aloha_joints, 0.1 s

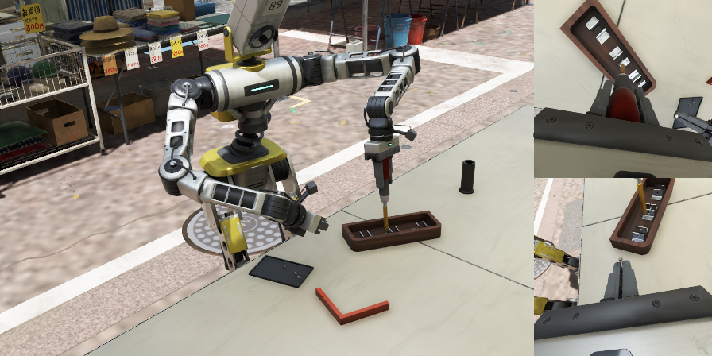R joints 61 31 -73 71 -61 67 -81, 481 -35 95, -20 77 -60, 97 25 0, 2. L joints 101 43 -107 103 -92 71 81, 483 172 169, 19 -5 -98, 34 -93 12, 34. Torso joints 393. Base. Camera 1668 -807 930, -80 41 -43, 48 87 -6
[1.769, 0.757, -1.869, 1.802, -1.610, 1.244, 1.409, 0.31, 1.063, 0.535, -1.272, 1.235, -1.069, 1.169, -1.411, 0.02, 0.393, 0.000, 0.000, 0.000]

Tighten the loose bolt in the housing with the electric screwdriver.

[1.755, 0.651, -1.852, 1.618, -1.491, 1.337, 1.294, 0.22, 1.063, 0.535, -1.271, 1.235, -1.068, 1.169, -1.412, 0.03, 0.393, 0.000, 0.000, 0.000]
